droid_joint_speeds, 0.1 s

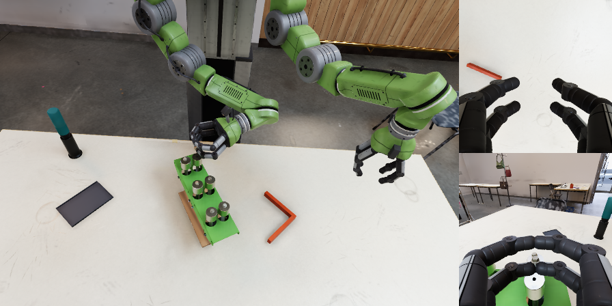R joints -59 -1 32 55 31 163 -62, 418 -51 983, 49 -85 -19, -87 -50 -1, 0, tips 18 -6 130, 18 5 129, -18 7 129, -18 -8 129. L joints 30 7 60 47 62 -150 -79, 498 442 1019, 0 0 -100, 35 94 0, 42, tips 18 29 147, 18 -29 147, -18 -29 146, -18 29 147. Torso joints 796. Base. Camera 970 25 1591, -66 4 -75, -2 100 7

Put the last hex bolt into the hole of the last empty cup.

[0.00, 0.05, -0.07, -0.03, 0.07, -0.05, 0.10, 1.00, 0.000, 0.000, 0.000, 0.000, 0.000, 0.000, 0.000, 0.000, 0.000, 0.000, 0.000, 0.000, 0.00, 0.00, 0.00, 0.00, 0.00, 0.00, 0.00, 0.67, 0.000, 0.000, 0.000, 0.000, 0.000, 0.000, 0.000, 0.000, 0.000, 0.000, 0.000, 0.000, 0.000, 0.000, 0.000, 0.00]
